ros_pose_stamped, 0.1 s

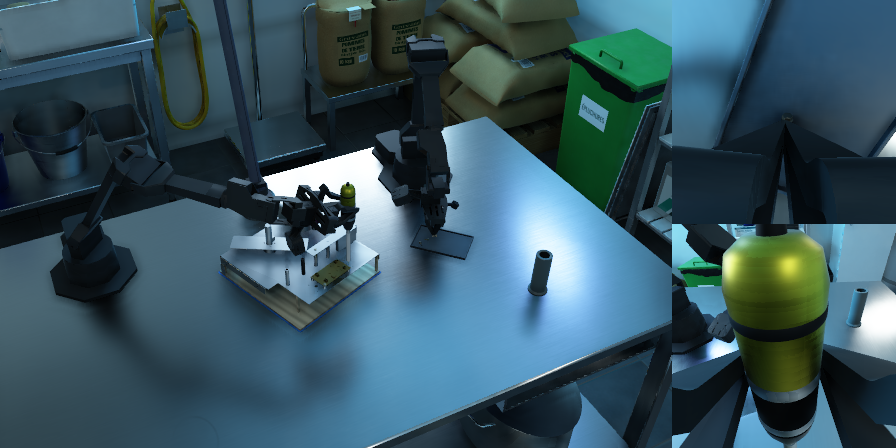R 405 91 260, -5 95 -31, 100 5 1, 34. L 317 376 20, 0 0 -100, 90 -44 0, 0. Camera 1635 -504 1308, -71 32 -63, 42 91 -1
right_pose: {position: {x: 0.4053, y: 0.0906, z: 0.2598}, orientation: {x: -0.556, y: -0.590, z: -0.405, w: 0.423}}
right_gripper: {position: 0.0340}
left_pose: {position: {x: 0.3168, y: 0.3762, z: 0.0197}, orientation: {x: -0.847, y: -0.531, z: 0.001, w: 0.001}}
left_gripper: {position: 0.0000}

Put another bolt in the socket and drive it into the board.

right_pose: {position: {x: 0.4053, y: 0.0907, z: 0.2597}, orientation: {x: -0.556, y: -0.590, z: -0.404, w: 0.422}}
right_gripper: {position: 0.0293}
left_pose: {position: {x: 0.3192, y: 0.3809, z: 0.0198}, orientation: {x: -0.847, y: -0.531, z: 0.001, w: 0.001}}
